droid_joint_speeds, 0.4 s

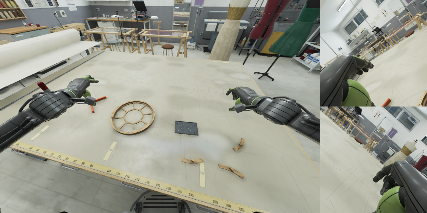R joints 24 81 -25 125 31 -48 59, 505 -353 997, 47 -1 -88, 88 -1 47, 47, tips 15 4 124, 16 88 125, 6 43 75, -10 40 66, -22 39 60. L joints 31 71 -26 127 24 -57 58, 528 326 1036, 58 3 -82, -82 -5 -58, 96, tips 15 12 123, 21 -106 124, 4 -106 125, -13 -107 122, -28 -104 102. Torso joints 391. Base. Head 0 45. Camera 103 0 1363, 71 0 -71, 0 -100 0

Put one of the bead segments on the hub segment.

[-0.31, 0.48, -0.20, -0.21, 0.57, 0.59, -0.31, 0.78, 0.000, 0.033, 0.000, 0.000, -0.035, 0.000, 0.000, 0.000, 0.000, 0.000, 0.000, 0.000, 0.000, 0.000, 0.000, 0.00, 0.00, 0.00, 0.00, 0.00, 0.00, 0.00, 0.00, 0.000, 0.000, 0.000, 0.000, 0.000, 0.000, 0.000, 0.000, 0.000, 0.000, 0.000, 0.000, 0.000, 0.000, 0.000, 0.000, 0.000, 0.000, 0.000, 0.00, 0.00]
